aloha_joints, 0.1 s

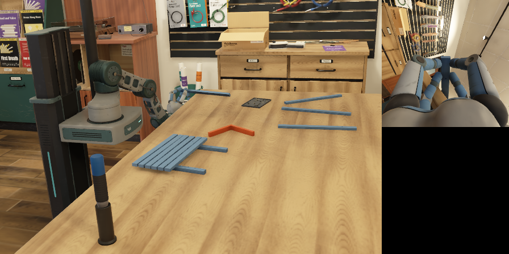R joints -111 43 110 54 15 -115 65, 194 665 766, 18 75 64, 59 -60 54, 29, tips 0 -24 157, 25 0 157, 0 24 157, -24 0 157. Torso joints 474. Base. Camera 994 -1666 1400, -30 90 -32, 95 30 -5
[-1.942, 0.752, 1.922, 0.937, 0.270, -2.007, 1.130, 0.18, 0.000, -0.024, 0.157, 0.025, 0.000, 0.157, 0.000, 0.024, 0.157, -0.024, 0.000, 0.157, 0.474, 0.000, 0.000, 0.000]

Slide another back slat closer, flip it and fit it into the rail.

[-1.942, 0.751, 1.919, 0.942, 0.275, -2.007, 1.133, 0.10, 0.000, -0.025, 0.157, 0.026, 0.000, 0.157, 0.000, 0.026, 0.157, -0.025, 0.000, 0.157, 0.474, 0.000, 0.000, 0.000]
